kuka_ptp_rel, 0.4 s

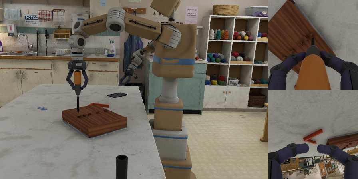R joints 53 65 -83 125 -29 -19 -3, 352 -186 134, 37 57 -73, -67 71 21, 14, tips 0 -16 130, 0 15 131. L joints 111 27 -131 63 -70 29 -45, 495 370 228, 1 0 -100, 98 18 1, 23, tips 0 20 146, 0 -20 145. Torso joints 542. Base. Camera 56 1544 506, 11 -97 -23, -99 -12 3

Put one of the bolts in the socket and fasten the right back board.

R: PTP_REL {A1 6.84, A2 0.06, A3 0.11, A4 -2.54, A5 -11.28, A6 2.81, A7 -17.21}
L: GRIP(8.5)
